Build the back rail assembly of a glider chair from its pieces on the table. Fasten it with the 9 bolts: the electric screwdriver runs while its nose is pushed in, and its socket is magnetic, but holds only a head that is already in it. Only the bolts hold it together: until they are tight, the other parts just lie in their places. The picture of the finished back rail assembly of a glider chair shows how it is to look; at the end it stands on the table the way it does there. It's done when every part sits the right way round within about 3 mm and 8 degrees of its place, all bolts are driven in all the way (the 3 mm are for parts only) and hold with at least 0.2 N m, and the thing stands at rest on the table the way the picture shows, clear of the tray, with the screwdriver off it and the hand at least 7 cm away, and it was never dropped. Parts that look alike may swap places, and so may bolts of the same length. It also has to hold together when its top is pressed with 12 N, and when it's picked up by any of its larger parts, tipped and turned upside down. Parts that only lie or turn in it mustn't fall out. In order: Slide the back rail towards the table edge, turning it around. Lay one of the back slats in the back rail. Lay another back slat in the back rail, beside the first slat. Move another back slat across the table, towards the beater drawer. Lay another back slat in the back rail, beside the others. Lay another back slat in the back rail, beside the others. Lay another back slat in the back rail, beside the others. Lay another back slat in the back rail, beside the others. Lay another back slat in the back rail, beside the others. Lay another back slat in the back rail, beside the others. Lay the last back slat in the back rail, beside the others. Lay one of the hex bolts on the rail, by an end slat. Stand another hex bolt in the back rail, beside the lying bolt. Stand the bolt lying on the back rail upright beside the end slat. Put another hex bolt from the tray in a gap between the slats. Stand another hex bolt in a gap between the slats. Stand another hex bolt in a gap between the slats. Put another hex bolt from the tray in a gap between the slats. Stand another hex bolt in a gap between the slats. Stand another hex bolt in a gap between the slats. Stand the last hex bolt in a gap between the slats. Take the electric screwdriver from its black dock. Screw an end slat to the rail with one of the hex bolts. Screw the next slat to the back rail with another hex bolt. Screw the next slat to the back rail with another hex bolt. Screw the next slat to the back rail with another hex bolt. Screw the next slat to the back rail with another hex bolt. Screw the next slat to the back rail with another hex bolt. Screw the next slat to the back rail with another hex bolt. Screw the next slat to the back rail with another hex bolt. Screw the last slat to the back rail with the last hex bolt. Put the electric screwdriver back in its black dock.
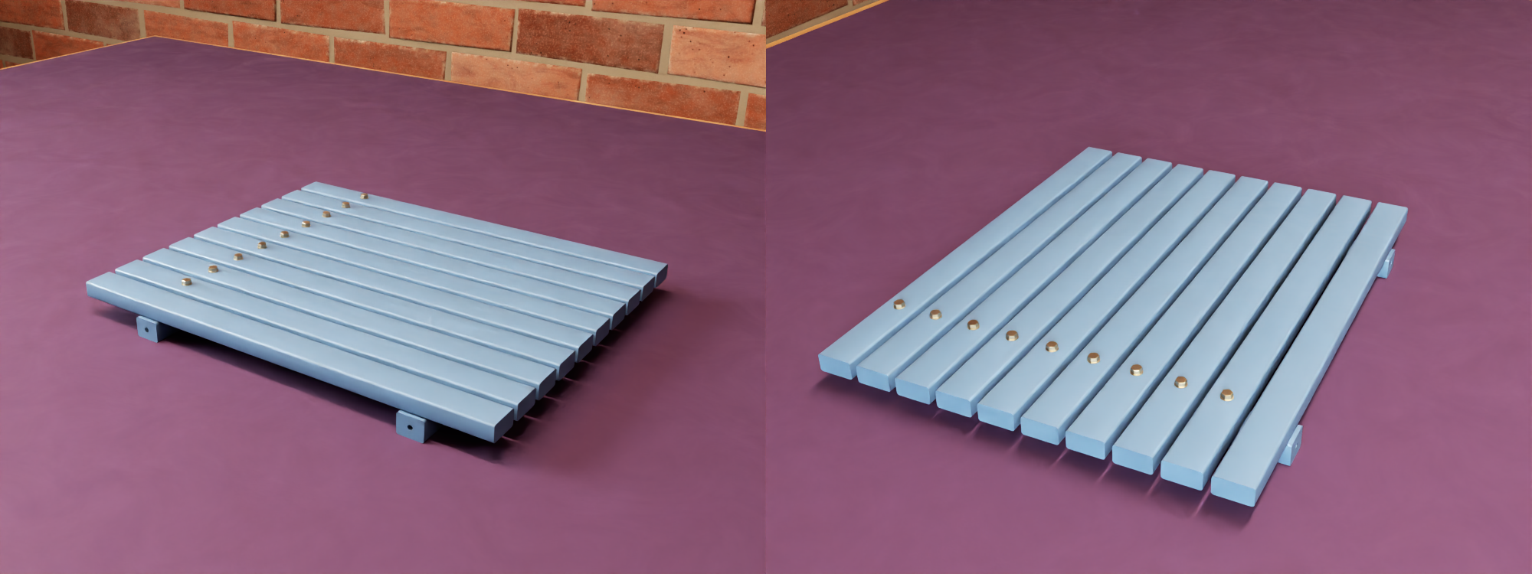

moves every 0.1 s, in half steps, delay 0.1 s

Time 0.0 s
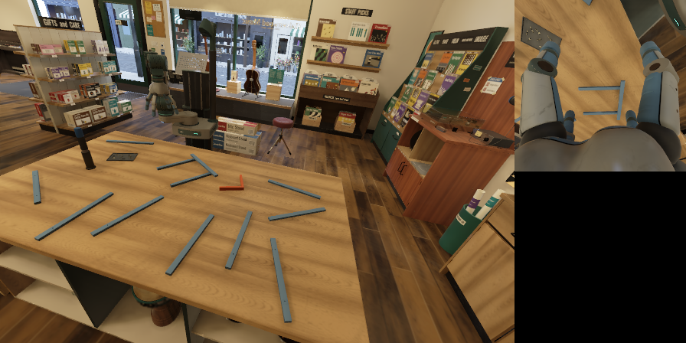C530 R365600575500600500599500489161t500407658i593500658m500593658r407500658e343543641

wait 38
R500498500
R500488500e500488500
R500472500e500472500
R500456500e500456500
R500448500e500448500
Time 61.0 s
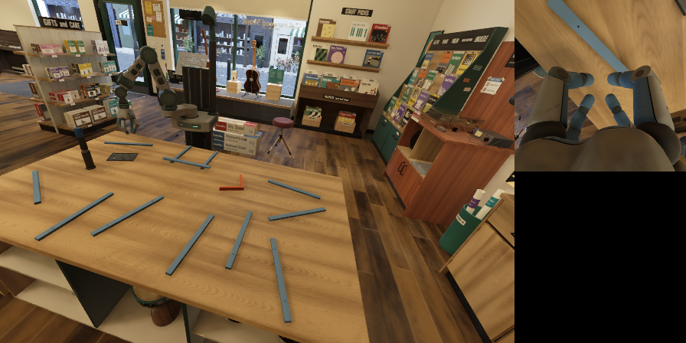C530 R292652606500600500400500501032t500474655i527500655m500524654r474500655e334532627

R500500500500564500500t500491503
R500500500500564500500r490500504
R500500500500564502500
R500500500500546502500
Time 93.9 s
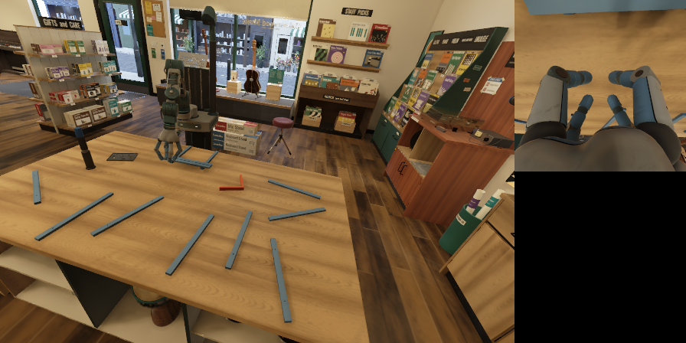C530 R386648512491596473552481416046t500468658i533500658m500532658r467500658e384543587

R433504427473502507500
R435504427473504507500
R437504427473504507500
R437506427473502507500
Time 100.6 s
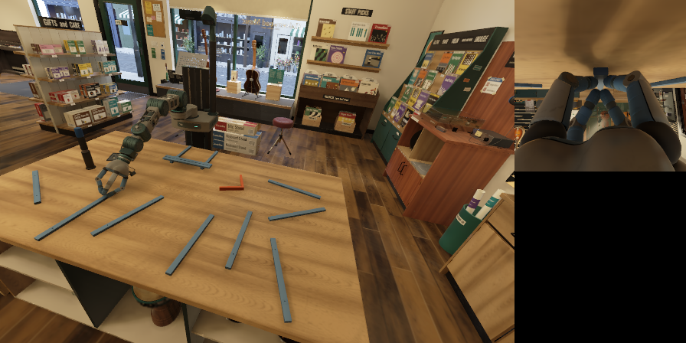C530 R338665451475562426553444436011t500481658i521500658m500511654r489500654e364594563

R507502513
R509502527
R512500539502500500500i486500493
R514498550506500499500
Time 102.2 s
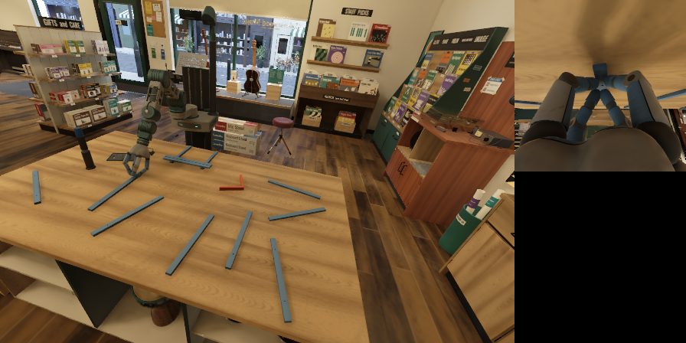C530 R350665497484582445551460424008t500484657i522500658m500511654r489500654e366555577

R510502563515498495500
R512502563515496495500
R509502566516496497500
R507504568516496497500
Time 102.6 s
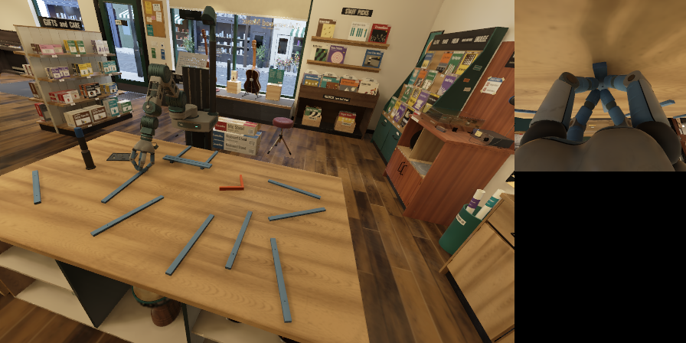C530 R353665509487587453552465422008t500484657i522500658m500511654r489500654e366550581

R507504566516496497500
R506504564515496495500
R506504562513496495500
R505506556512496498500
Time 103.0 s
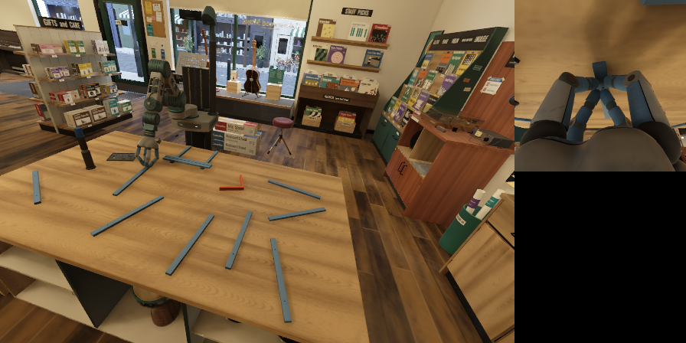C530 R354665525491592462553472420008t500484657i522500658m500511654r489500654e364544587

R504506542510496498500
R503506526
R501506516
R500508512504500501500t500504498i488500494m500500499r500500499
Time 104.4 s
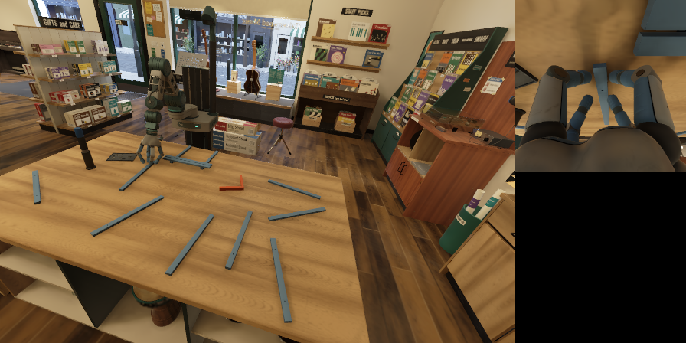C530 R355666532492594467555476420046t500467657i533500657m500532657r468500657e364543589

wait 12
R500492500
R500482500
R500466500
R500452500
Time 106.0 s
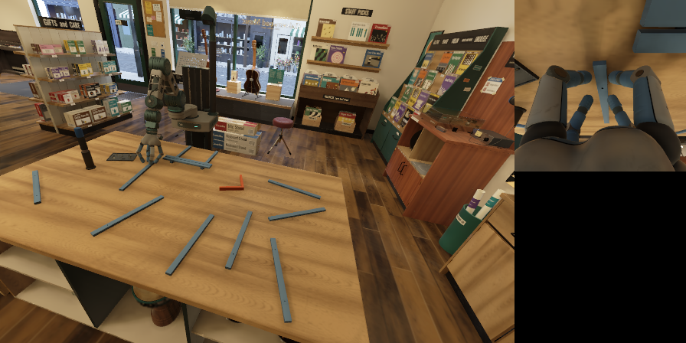C530 R355664532492594467555476420046t500467657i533500657m500532657r468500657e364540592

R497446496502508498500
R494450489503518493500
R489460476506530487500
R486470468509544482500
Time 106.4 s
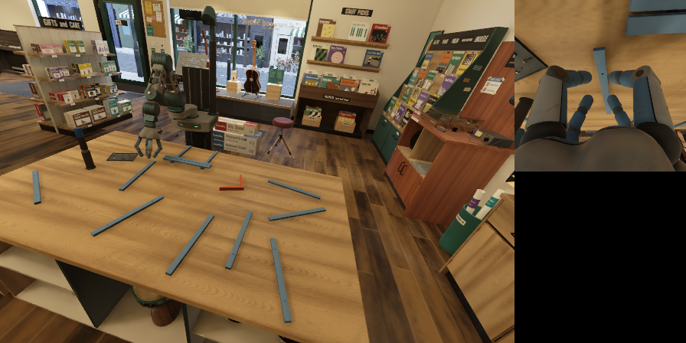C530 R354653531493595468546475415046t500467657i533500657m500532657r468500657e364537598

R483476463511554482500
R484478460511558482500
R486478460511558484500
R484480460511558486500
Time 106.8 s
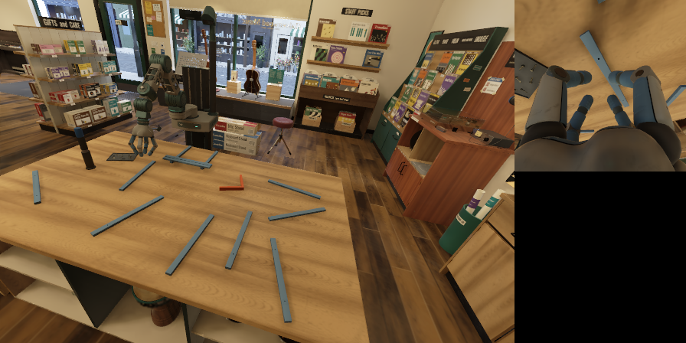C530 R351648524495597477511478403046t500467657i533500657m500532657r468500657e364539594

R482480461510560488500
R482480459510560488500
R482480459510560490500
R482480459513560491500
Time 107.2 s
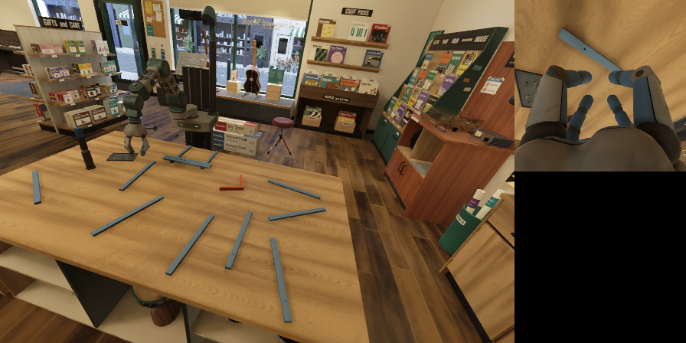C530 R347643515497599488461488409046t500467657i533500657m500532657r468500657e362547584

R484480460513558491500
R483482463511554494500
R486486472507542497500
R492492481506528499500
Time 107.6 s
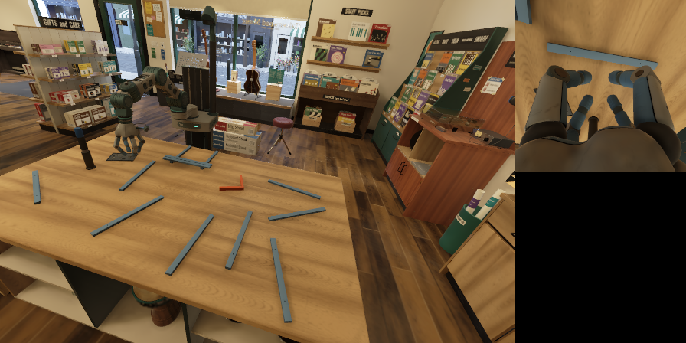C530 R344639508500600497430498429046t500467657i533500657m500532657r468500657e360555577

R496494491502516500500
hold
hold
R500500498
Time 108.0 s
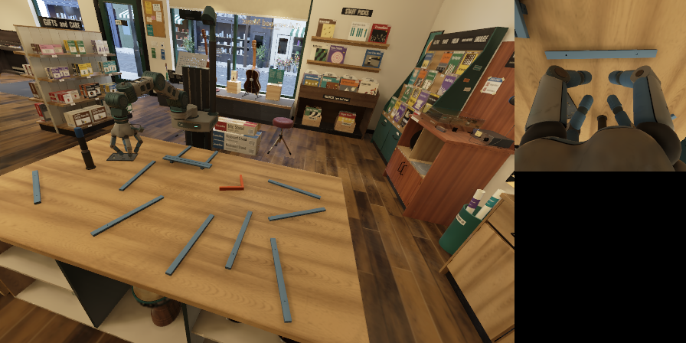C530 R343638505500600500420500440046t500467657i533500657m500532657r468500657e359560574

hold
hold
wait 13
R502502500t500494500i506500500m500507500r493500500
R506506501t500482500i518500500m500519500r481500500
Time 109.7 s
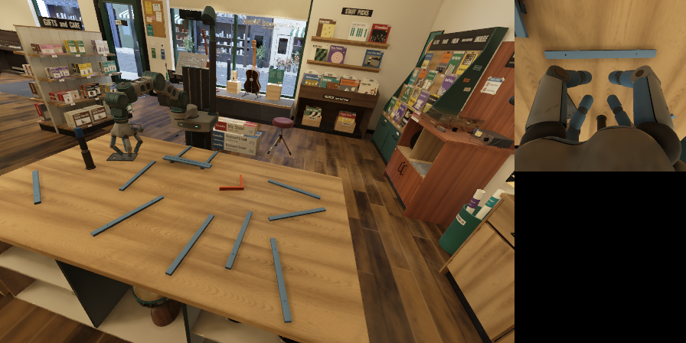C530 R343638505500600500420500439049t500466657i534500657m500534657r466500657e359560574

R514514499t500472500i529500500m500529500r471500500
R526524497t500466500i536500500m500536500r465500500
R536536495t500468500i535500500m500538500r465500500
R542544496t500471500i534500499m500534499r466500499
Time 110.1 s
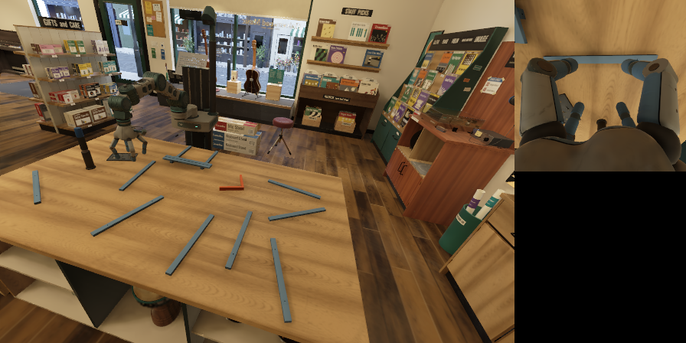C530 R348643504500600500420500439126t500427658i571500658m500572659r429500658e362561573

R546546495500498500500r477500499
R546546495t500491500
R548546493t500495500
R546544493
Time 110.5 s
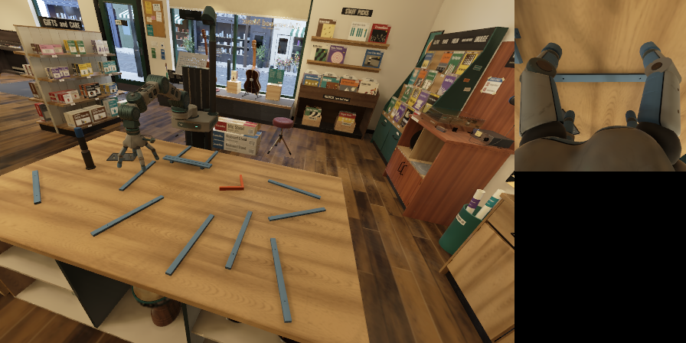C530 R358653503500600500421500439161t500408658i593500657m500594657r406500657e367564571

R544544494
R538542495
R530540496
R516534499
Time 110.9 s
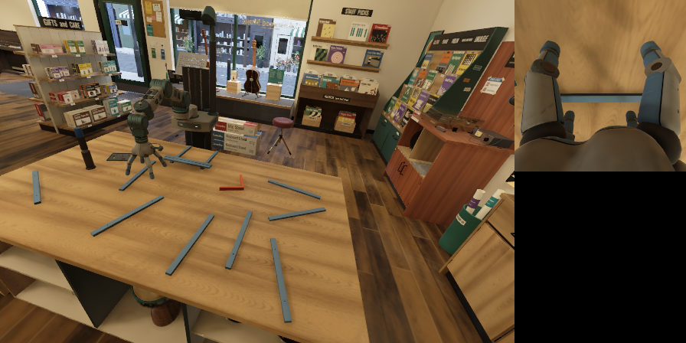C530 R365661502500600500421500439161t500406658i594500657m500594657r406500657e371568569

R508528500
R504520501
R502512500
hold
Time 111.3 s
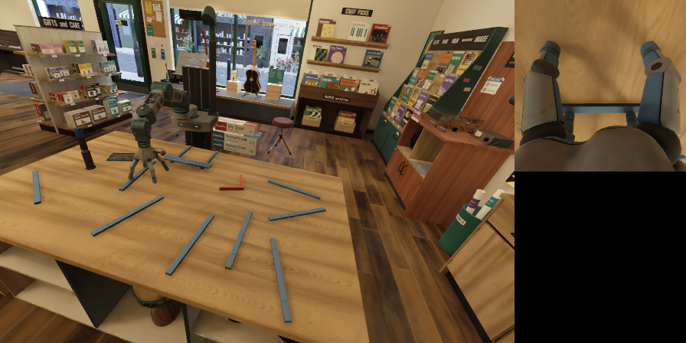C530 R367667502500600500421500439161t500406658i594500657m500594657r406500657e372571567

hold
Rr501500501
Rr502500501
Rm500499501
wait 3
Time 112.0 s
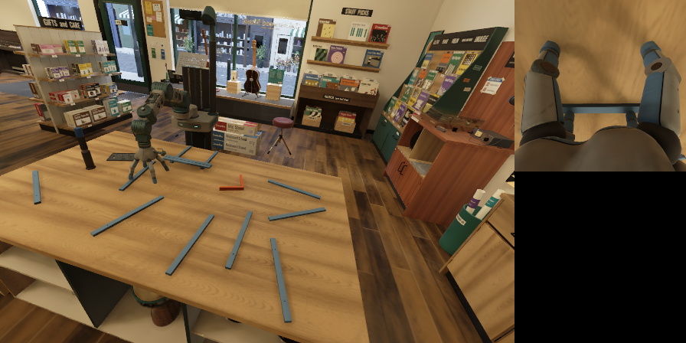C530 R367667502499600500421499439161t500406658i594500657m500594658r406500657e372571567

R500506500
R500510500r503500500
R494514499r503500501
R484518503
R474520505
R466522504r504500502
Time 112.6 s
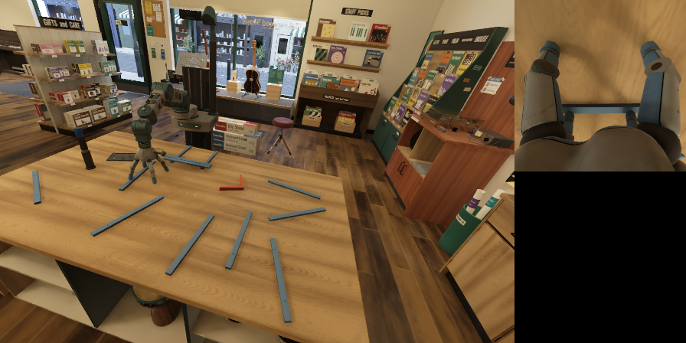C530 R366667502498600499421498439161t500406658i594500657m500594658r405500656e372571567

R464518503r505500502
R466502504m500497501
R451488508t500503500i499500501
R434476507m500499500
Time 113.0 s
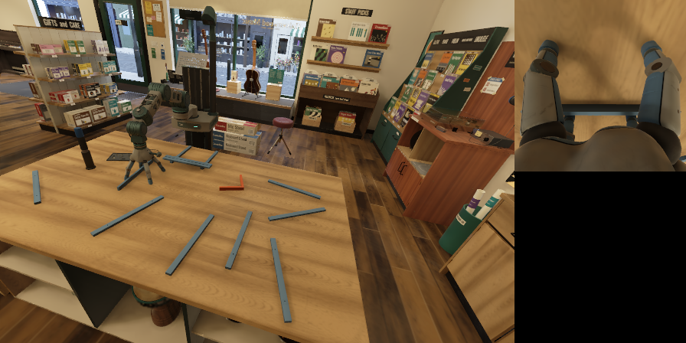C530 R359669503500600500421500439161t500405658i594500657m500593658r409500658e366572567

R430468505500492500500m500501500r498500500
R436466506500478500500t500499500r498500499
R444474507500468500500r498500499
R451486508500464500500
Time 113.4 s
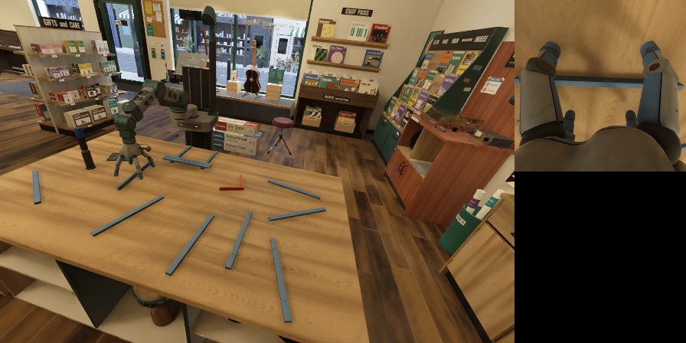C530 R346663504500600500426500433161t500407657i593500658m500593658r408500658e360570569

R454494507500464500500
R460498506500466500500
R469504506500466500500
R474510505500466500500
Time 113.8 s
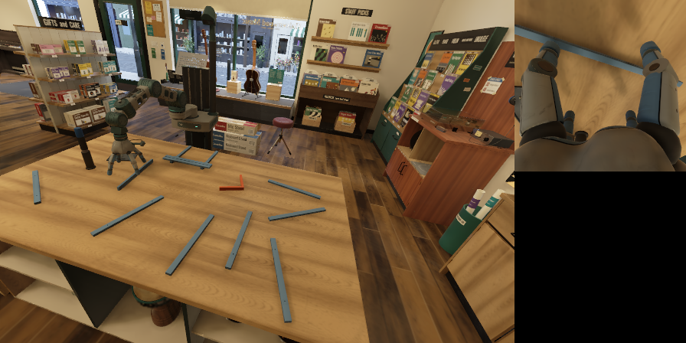C530 R336661506500600500446500416161t500406657i593500658m500594658r407500657e353569571

R482514501500466500500
R488516500500466500500
R494514499500466500500
R498512498500466500500
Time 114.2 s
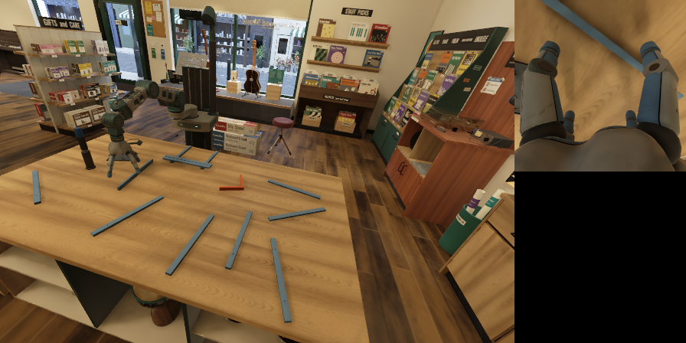C530 R332664506501600500473500404161t500406657i593500658m500594658r407500657e350572570

R496508501500474502500
R490502502500488502500
R486498501
R484498501
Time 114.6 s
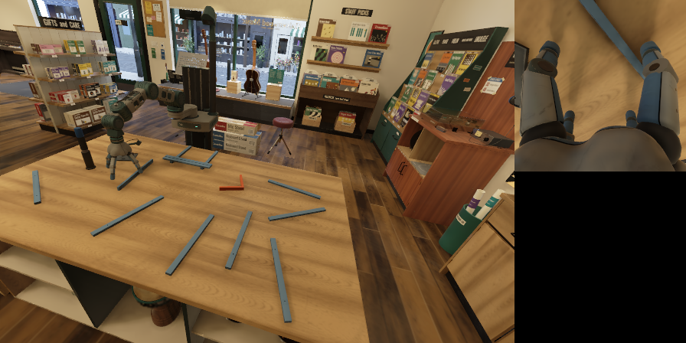C530 R331666506500600500488500401161t500406657i593500658m500594658r407500657e349573570

R484500503
R484500503
R484500503
R484500503
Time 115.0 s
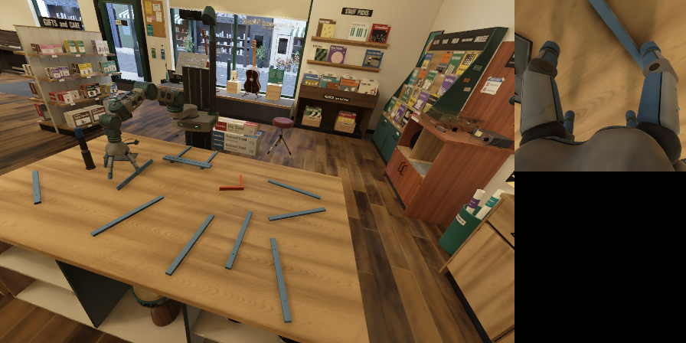C530 R327666507500600500488500401161t500406657i594500658m500594658r407500657e347574571

R486498501
R490494500
R494488501
R498474500
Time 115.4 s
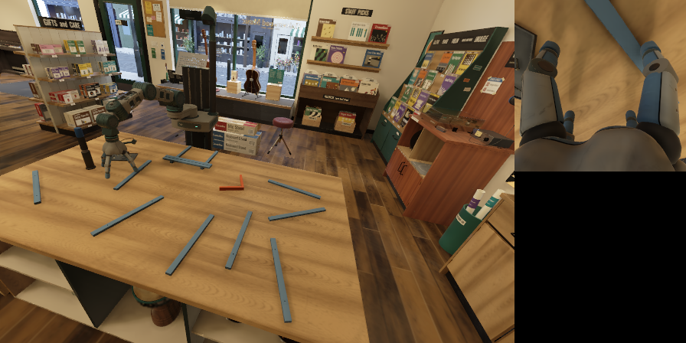C530 R325665507500600500488500401161t500406657i594500658m500594658r407500657e345573571

R502470500500506500500t500512500i488500500m500488499r512500500
R508476498500516500500
R514484499500522500500t500511499i490500499m500490499r512500500
R516488499500526500500t500511499i490500499m500490499r511500499
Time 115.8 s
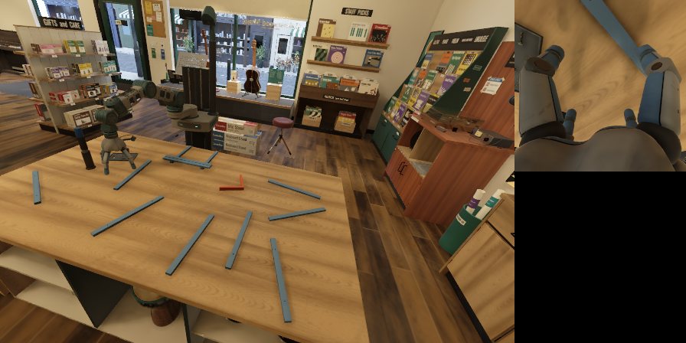C530 R325659507500600500480500402147t500417658i583500658m500583658r417500658e347570572

R514486499500526500500t500512500i489500500m500488500r512500500
R514486499500526500500t500513500i488500500m500488500r512500500
R514488499500526500500t500513500i488500500m500488500r512500500
R514488499500526500500t500512500i489500500m500488500r512500500
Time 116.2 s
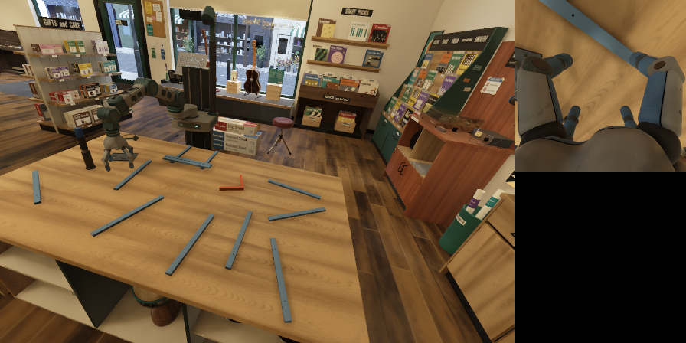C530 R328657507500600500464500407123t500430657i572500658m500572657r429500657e349569572

R512488500500526500500t500512500i488500500m500488500r512500500
R514488497500526500500t500512500i488500500m500488500r512500500
R512490498500526500500t500512500i488500500m500488500r512500500
R508492498500526500500t500512500i488500500m500488500r512500500
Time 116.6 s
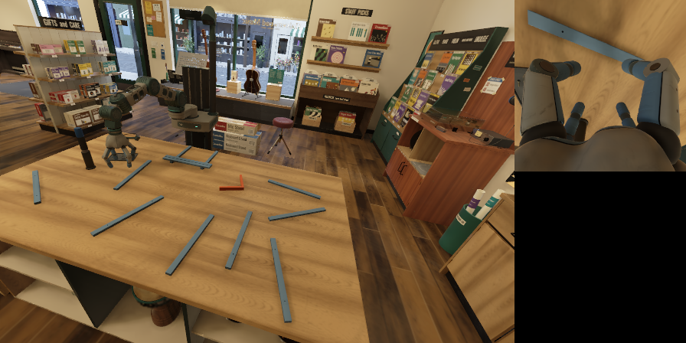C530 R332654506500600500444500417089t500448657i557500658m500556658r445500658e351567572

R506492501500526498500t500512500i488500500m500488500r512500500
R508494500500526498500t500512500i488500500m500488500r512500500
R506496499500526500500t500507500i487500500m500488500r512500500
R504498499500524500500t500505500i488500500m500489500r505500500
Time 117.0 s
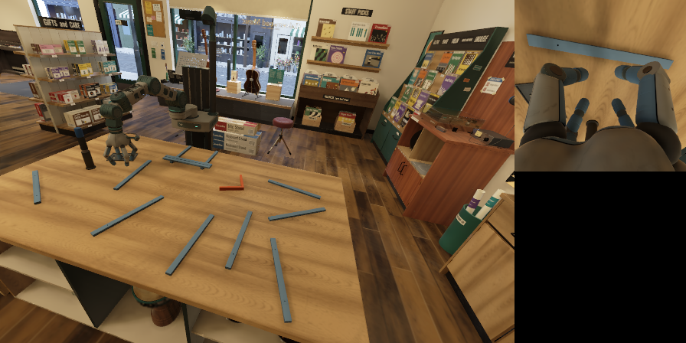C530 R333653506500600500429500430059t500463657i542500658m500542658r459500658e353566572

R502498500500520500500t500503500i494500500m500495500r505500500
Ri497500499m500498499r503500499
Rt500506498i491500497m500491497r511500497
Rt500510497i485500495m500485495r516500495
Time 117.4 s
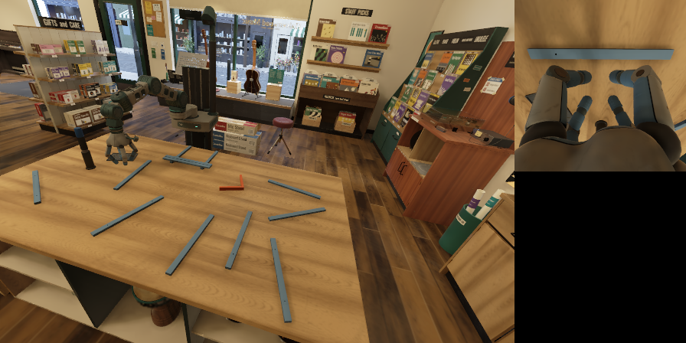C530 R333652506500600500421500439049t500467657i534500658m500534657r465500657e353566572

hold
Rt500495502i506500502m500505502r495500502
hold
hold
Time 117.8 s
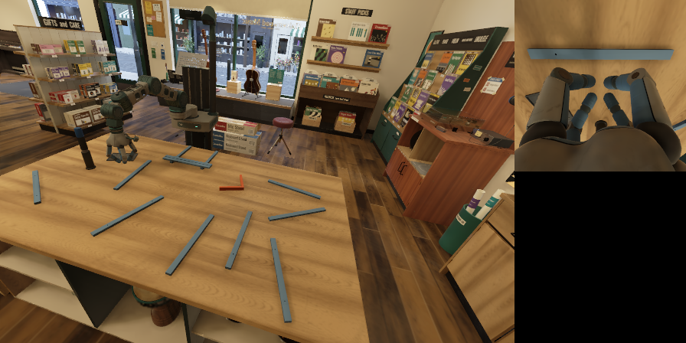C530 R333652506500600500421500438035t500472656i526500655m500526655r475500655e353566572

hold
hold
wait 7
R502502500
R510508498
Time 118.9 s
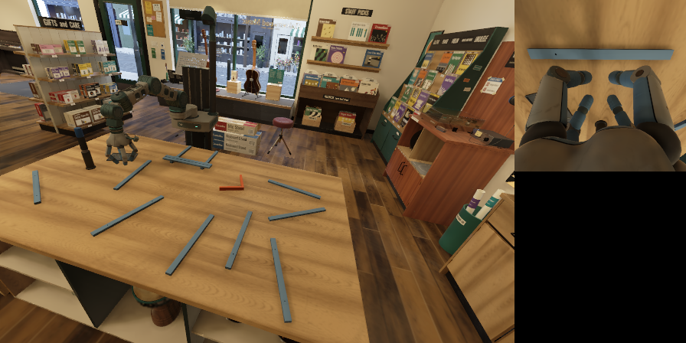C530 R334653506500600499421500438046t500467658i533500657m500532657r468500657e353566572

R524518495
R542530494
R548538493
R542540494
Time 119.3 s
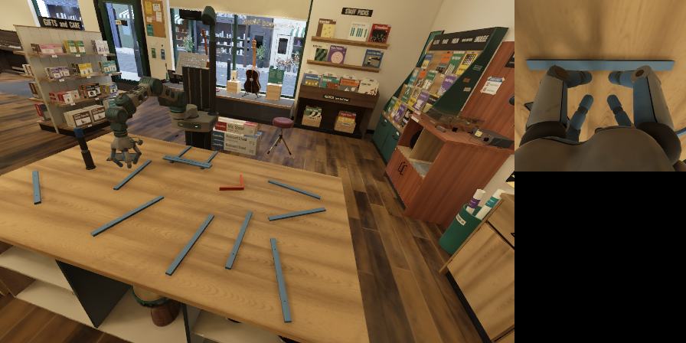C530 R340657505500600500421500438046t500467658i533500657m500532657r468500657e356567571

R530540496500502500500
R516534497
R508528498
R502520502
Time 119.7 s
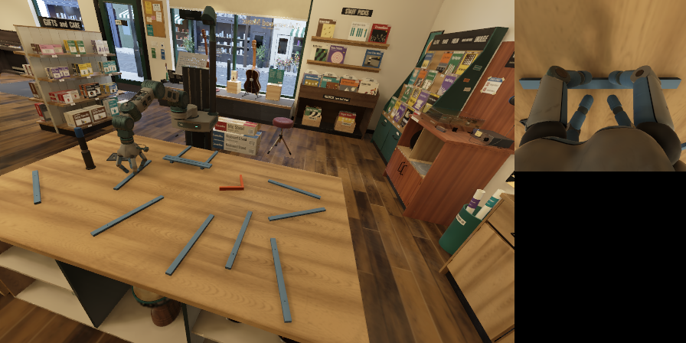C530 R345665504500600500421500439046t500467658i533500657m500532657r468500657e359571569

R500510502
R498504500
hold
R500500500t500510500i491500500m500491500r509500500
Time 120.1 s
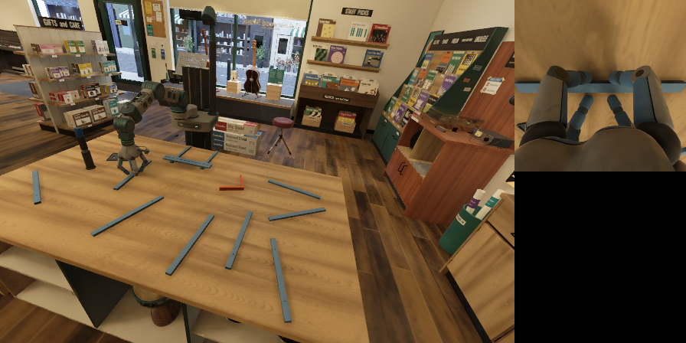C530 R345667505500600500421500439046t500467658i533500657m500532657r468500657e359572568

Rt500512500i489500500m500489500r511500500
Rt500513499i488500500m500489500r511500500
Rt500506499i488500500m500489500r511500500
Rt500506498i492500497m500492497r508500497
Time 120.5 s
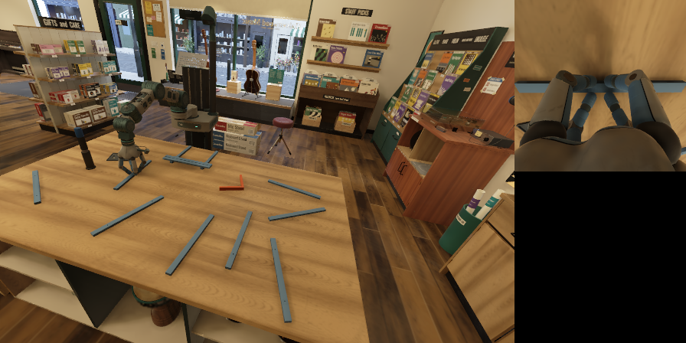C530 R345667504500600500421500439022t500480657i520500658m500521658r479500658e359572568

Rt500507497i492500495m500491495r510500495
Rt500508497i491500495m500490495r510500495
Rt500509497i489500495m500489495r512500495
Rt500510496i488500495m500487494r513500494
Ri487500494m500486493r514500493
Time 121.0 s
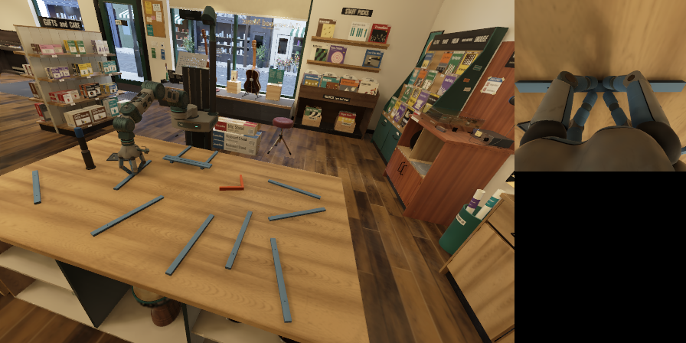C530 R345667504500600500421500439021t500481658i520500657m500521657r479500658e359572568

Rt500511495i486500493m500485493r516500492
Rt500512494i485500492m500484492
Rt500513494i484500491m500482491r518500491
Rt500513493i482500490m500481490r519500490
Rt500514493i481500490m500480490r520500489
Rt500515492i480500489m500479489r521500488
Rt500516492i479500488m500478488r522500487
Ri478500488m500477487r524500487
Rt500517491i477500487m500476486r525500486
Rt500518490i476500486m500475485r526500485
Rt500519490i475500485m500474485r527500484
Ri474500484m500472483r528500483
Rt500520489i473500483r529500482
Rt500521489i472500483m500470482r530500482
Rt500522488i471500482m500470481r531500481
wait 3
R500500500
R500490500
R500476500
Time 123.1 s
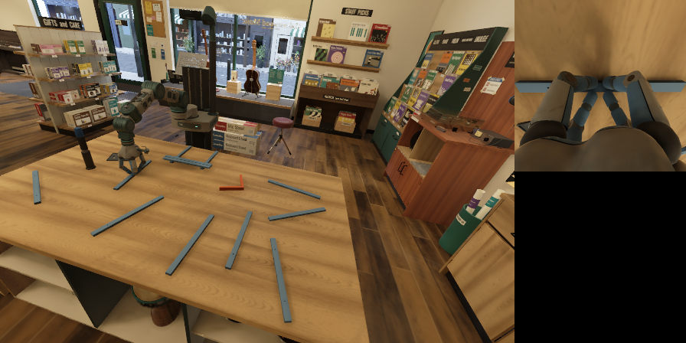C530 R345667504500600500421500439021t500481657i520500657m500520657r479500658e359571569

R502458502500498500500
R509450506500492500500
R526454519500482500500
R545466534500472502500
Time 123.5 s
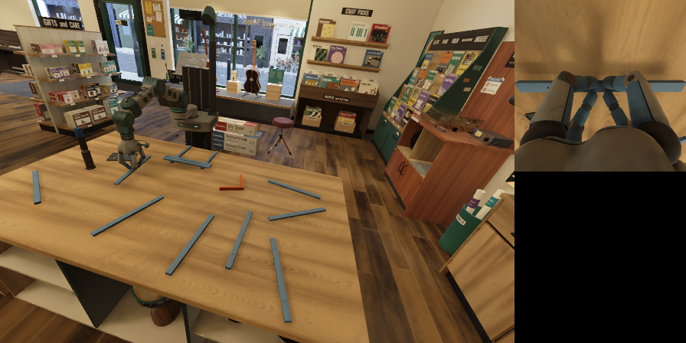C530 R348657506500600499425500434021t500481657i520500657m500520657r479500658e361564572

R566480548502458502500
R578490558502450502500
R583496561502446502500
R584496563502446502500
